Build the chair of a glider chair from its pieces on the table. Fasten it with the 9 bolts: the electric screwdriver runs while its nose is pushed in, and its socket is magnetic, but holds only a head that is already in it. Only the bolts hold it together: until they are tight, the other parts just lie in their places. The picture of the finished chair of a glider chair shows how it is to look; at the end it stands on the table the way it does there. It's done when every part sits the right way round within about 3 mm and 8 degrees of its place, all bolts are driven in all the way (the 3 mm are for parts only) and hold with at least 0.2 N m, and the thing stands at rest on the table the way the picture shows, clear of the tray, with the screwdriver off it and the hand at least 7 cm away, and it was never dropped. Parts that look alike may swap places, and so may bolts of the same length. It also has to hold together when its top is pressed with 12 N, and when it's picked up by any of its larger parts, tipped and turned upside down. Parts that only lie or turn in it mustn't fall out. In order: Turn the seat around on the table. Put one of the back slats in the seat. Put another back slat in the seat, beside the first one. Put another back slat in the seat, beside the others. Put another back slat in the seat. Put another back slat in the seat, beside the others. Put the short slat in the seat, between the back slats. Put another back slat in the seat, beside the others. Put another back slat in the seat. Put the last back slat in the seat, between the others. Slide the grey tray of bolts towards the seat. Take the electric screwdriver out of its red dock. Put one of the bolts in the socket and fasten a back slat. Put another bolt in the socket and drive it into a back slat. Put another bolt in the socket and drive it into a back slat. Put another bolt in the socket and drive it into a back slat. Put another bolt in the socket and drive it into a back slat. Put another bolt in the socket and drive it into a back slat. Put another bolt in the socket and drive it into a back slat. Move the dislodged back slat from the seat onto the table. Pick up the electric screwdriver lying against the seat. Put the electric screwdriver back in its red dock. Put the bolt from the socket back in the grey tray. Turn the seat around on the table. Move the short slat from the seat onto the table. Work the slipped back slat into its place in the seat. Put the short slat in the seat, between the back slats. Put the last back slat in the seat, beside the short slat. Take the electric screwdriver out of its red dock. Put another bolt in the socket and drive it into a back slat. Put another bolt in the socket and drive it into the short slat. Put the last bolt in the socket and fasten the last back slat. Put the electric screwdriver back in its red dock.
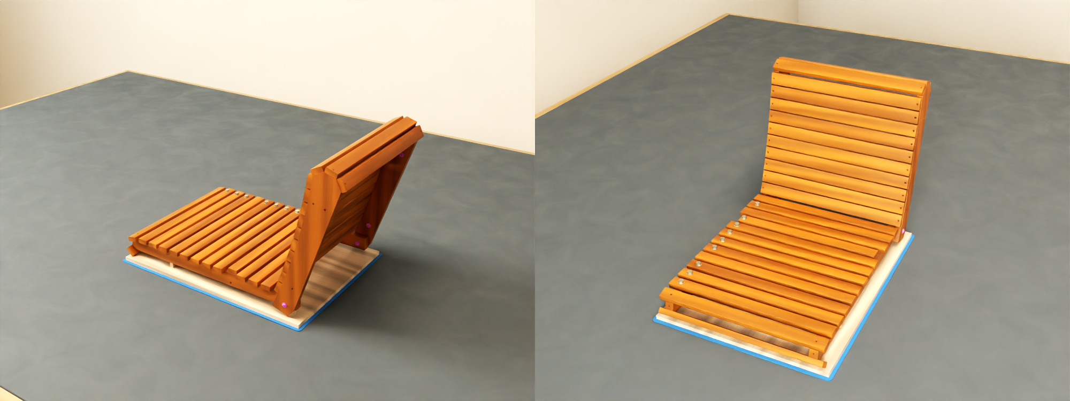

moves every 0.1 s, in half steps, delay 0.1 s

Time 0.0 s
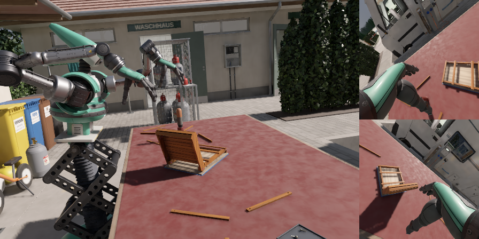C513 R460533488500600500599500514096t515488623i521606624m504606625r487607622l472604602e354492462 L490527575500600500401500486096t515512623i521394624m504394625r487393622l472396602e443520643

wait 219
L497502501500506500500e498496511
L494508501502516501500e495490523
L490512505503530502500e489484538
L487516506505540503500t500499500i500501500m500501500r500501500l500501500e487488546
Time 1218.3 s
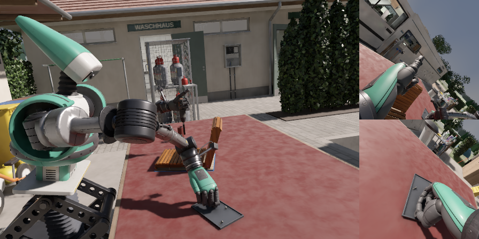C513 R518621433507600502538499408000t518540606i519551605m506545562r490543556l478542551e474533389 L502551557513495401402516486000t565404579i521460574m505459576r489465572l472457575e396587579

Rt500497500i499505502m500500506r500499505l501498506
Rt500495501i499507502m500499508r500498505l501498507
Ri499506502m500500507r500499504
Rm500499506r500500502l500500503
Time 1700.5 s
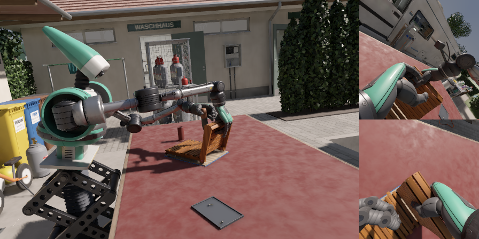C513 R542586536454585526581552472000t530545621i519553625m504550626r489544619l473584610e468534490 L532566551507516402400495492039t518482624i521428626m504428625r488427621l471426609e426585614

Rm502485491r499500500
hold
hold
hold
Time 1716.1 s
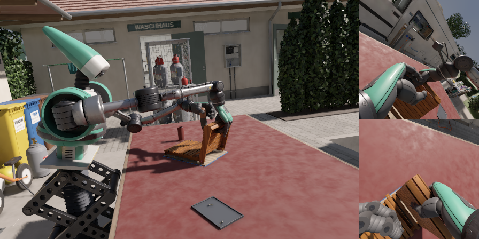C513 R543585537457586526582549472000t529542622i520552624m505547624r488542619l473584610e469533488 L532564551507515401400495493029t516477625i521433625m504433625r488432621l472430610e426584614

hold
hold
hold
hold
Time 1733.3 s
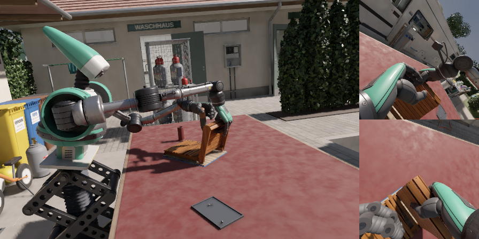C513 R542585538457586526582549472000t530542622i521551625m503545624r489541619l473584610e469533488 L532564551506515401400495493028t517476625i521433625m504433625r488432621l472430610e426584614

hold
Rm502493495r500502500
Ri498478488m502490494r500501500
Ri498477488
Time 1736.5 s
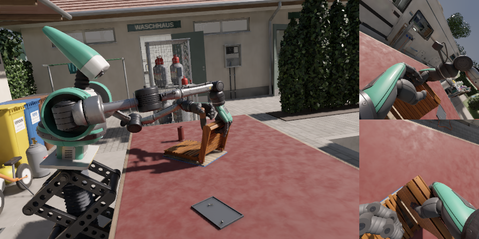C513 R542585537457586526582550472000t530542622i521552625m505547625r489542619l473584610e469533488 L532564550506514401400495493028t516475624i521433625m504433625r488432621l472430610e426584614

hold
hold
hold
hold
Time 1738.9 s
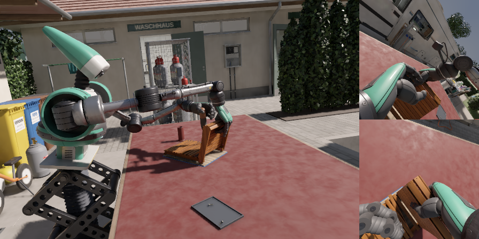C513 R542586537457586526582550472000t530542622i521552625m504546624r488542619l473584610e469533488 L532564550506514401400494493028t516475624i521433625m504433625r488432621l472430610e426584614

hold
L501500498
hold
hold
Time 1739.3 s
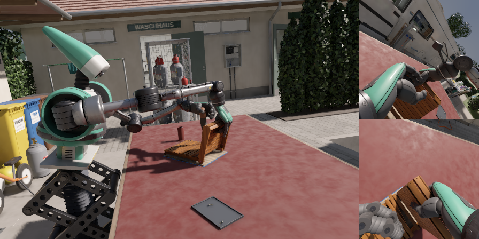C513 R542585537457586526582550472000t530542622i521552625m504546624r488542619l473584610e469533489 L532564550507514401400495493028t516476624i521433625m504433625r488432621l472430610e426584614

Rt493539476
hold
hold
hold
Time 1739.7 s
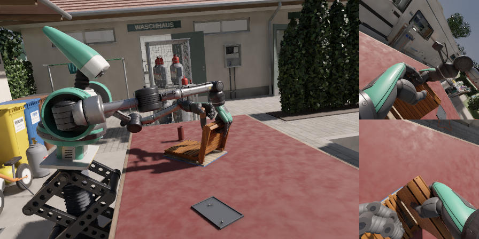C513 R542585537457586526582549472000t530541623i521552625m504546624r488542619l473584610e469533488 L532564550507514401400495493028t516476624i521433625m504433625r488432621l472430610e426584614

hold
hold
hold
hold
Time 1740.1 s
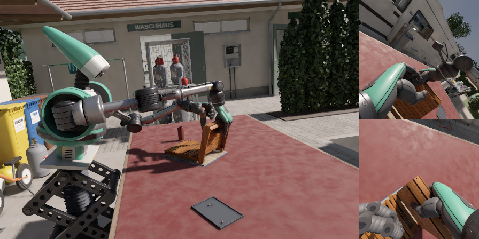C513 R542585537457586526582550472000t530542622i521551625m504546624r488542619l473584610e469533488 L532564550506514401400495493028t516476624i521433625m504433625r488432621l472430610e426584614

Rt493538477
hold
hold
Rt493539476
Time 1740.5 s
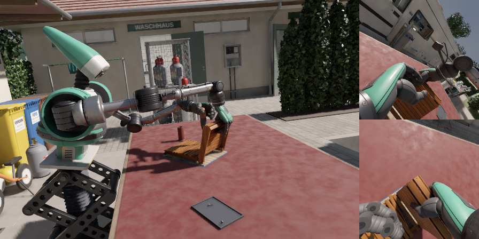C513 R542586537457586526582549472000t530542622i521552625m504546624r488542619l473584610e469533488 L532564551506515401400495493028t516476624i521433625m504433625r488432621l472430610e426584614

hold
hold
hold
hold
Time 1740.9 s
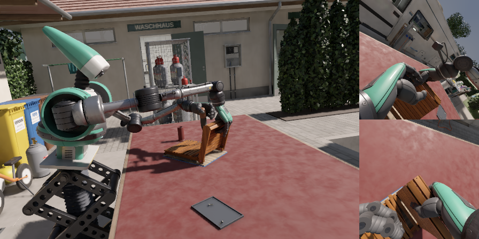C513 R542586538457586526582549472000t530542622i521552625m504546624r488542619l473584610e469533488 L532564551506514401400495493028t516476624i521433625m504433625r488432621l472430610e426584614

Lt499500500i500498500m500498500r500498500l500498500
L498500503496496499500t499506500i500492500m500492500r500492500l500492500
L496502509495492497500t499512500i500487500m500487500r500487500l500487500
L493502514495488497500t500515500i500485500m500484500r500486500l500485500
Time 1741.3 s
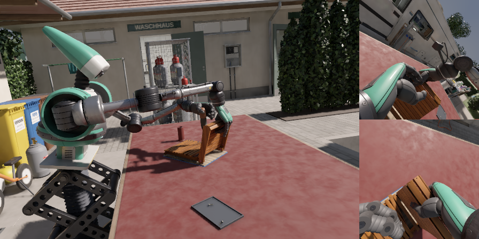C513 R543586537457586526582549472000t531542622i521551625m504546624r488542619l473584610e469533488 L532564551507514401400495492032t515477625i521430625m504430625r488430621l472428610e426585614

Ri499479489 L492502519493486496500r500489500
L493502522493486496500
L492500519494486494500
Rt493539477i499479489 L492500516496486495500
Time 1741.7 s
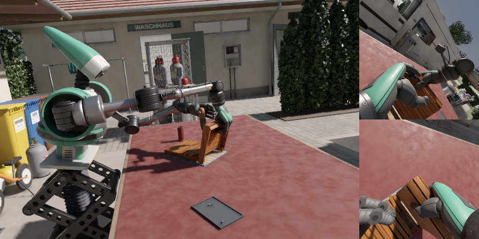C513 R542585538457586526583549472000t530542622i520551624m504546624r488542619l473584610e469533488 L531565554516510402401497483061t515491625i521416625m504415625r487415621l472413610e421587616

L492500516495486497500
L494498513497490498500
hold
L499498502
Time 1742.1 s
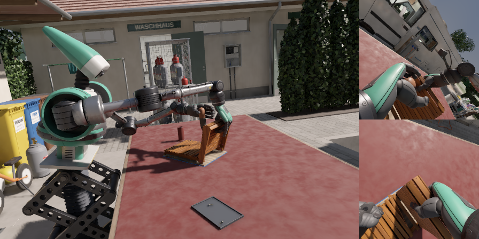C513 R542585538457586526582549472000t531541622i521551624m504546624r488542619l473584610e469533489 L530565557525507404403499474062t515492625i521415625m504415625r487414621l472413610e416589618

hold
hold
hold
hold
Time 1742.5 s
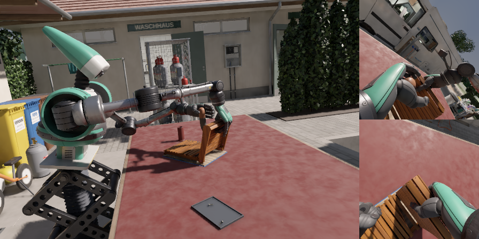C513 R542585538457587526583549472000t531541622i521551624m504545624r488542619l473584610e469533488 L530564557526507404403499474062t515492625i521415625m504415625r487414621l472413610e416589618

hold
hold
hold
hold
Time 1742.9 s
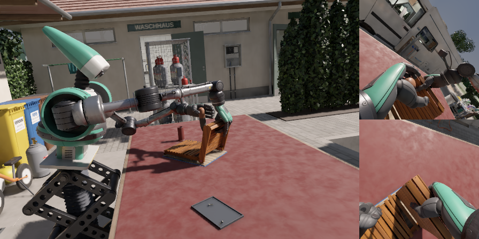C513 R542585538457587526583549472000t531541623i521551624m504545624r488542619l473584610e469533488 L530564557526507404403499474062t515492625i521415625m504415625r487414621l472413610e416589618

hold
hold
hold
Rt492540476m501493495r500502500
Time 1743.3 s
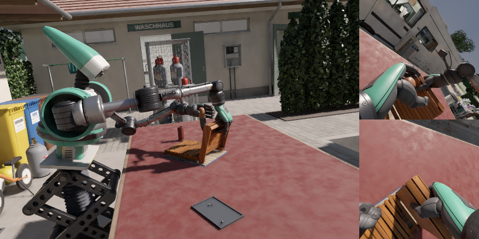C513 R543585538458587526583549472000t531541623i521551624m504545624r488542619l473584610e469533488 L530564557526507404403499474062t515492625i521415625m504415625r487414621l472413610e416589618

Rm501490494r500499500
hold
Rm502491495r500499500 Le501484517
Le500466536
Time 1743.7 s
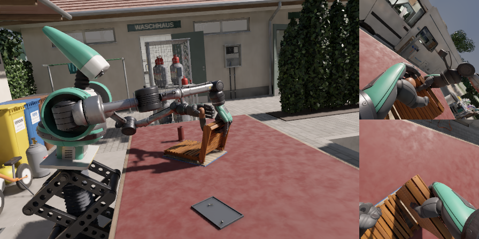C513 R542585538457587526582549472000t530541622i521551624m504545624r488542619l473584610e469533488 L530564557526507404403499474062t515492625i521415625m504415625r487414621l472413610e416589618

L500498500e502454544
Le503454543
Le503458535
hold
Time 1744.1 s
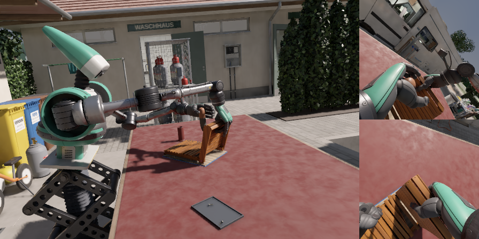C513 R543585538457587526583549472000t530541623i521551624m504545623r488542619l473584610e469533488 L530564557526507404403499474062t515492625i521415625m504415625r487414621l472413610e417581625

hold
hold
hold
hold
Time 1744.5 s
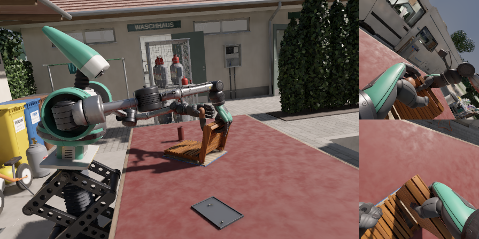C513 R543585538457587526583549472000t530541623i521551624m504545624r488542619l473584610e469533488 L530564557526507404403499474062t515492625i521415625m504415625r487414621l472413610e417578628

hold
hold
hold
hold
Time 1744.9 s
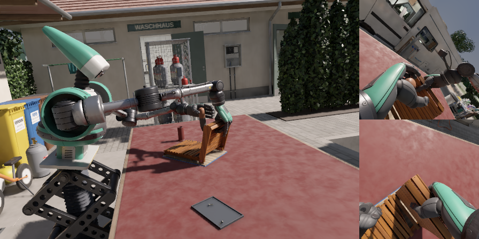C513 R542585537457586526582549472000t530541623i521551624m504545623r488542619l473584610e468533489 L530564557526507404403499474062t515492625i521415625m504415625r487414621l472413610e417578628

hold
hold
hold
hold
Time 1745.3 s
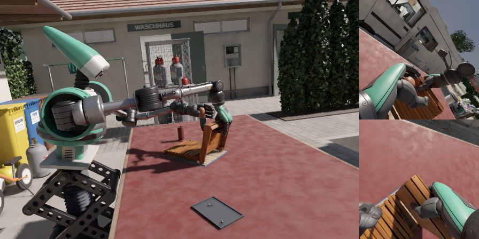C513 R543585538458587526583549472000t530541622i521550624m504544623r488542619l473584610e469533488 L530564557526507404403499474062t515492625i521415625m504415625r487414621l472413610e417578628

hold
hold
hold
hold
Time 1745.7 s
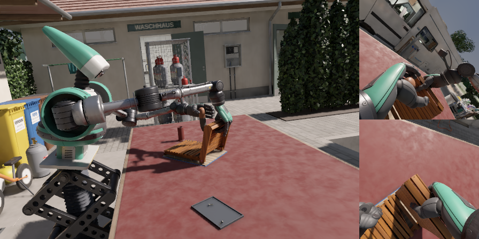C513 R543585538457587526583549472000t530541622i521550624m504545623r488542619l473584610e469533488 L530564557526507404403499474062t515492625i521415625m504415625r487414621l472413610e417578628

hold
Rm501493495r500502500
Rm502491495r501500500
hold
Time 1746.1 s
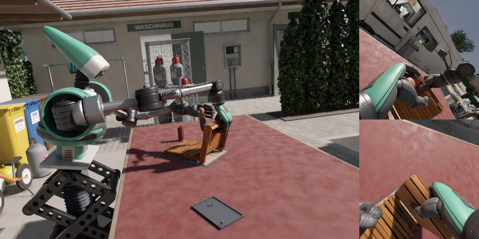C513 R542585538457587526583549472000t531540622i521550624m504545623r488542619l473584610e469533488 L530564557526507404403499474062t515492625i521415625m504415625r487414621l472413610e417578628

Rm500489494
hold
Rm502491495
Rm502491495
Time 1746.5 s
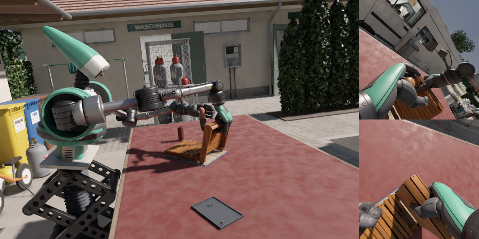C513 R542585537457587526583549472000t530540623i521551624m504545624r489543619l473584610e469533489 L530564557526507404403499474062t515492625i521415625m504415625r487414621l472413610e417578628

hold
hold
Rr500499499
hold
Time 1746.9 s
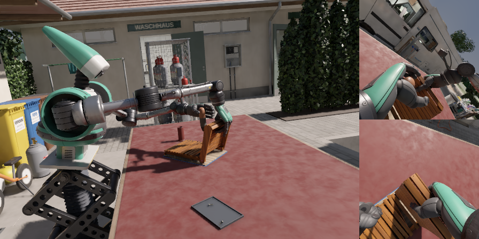C513 R542585537457587525583549472000t530541623i521550624m504545624r489543620l473584610e469533489 L530564557526507404403499474062t515492625i521415625m504415625r487414621l472413610e417578628

Rm502491494
Rm502493494r500502500
Rm502492494r500501500
hold
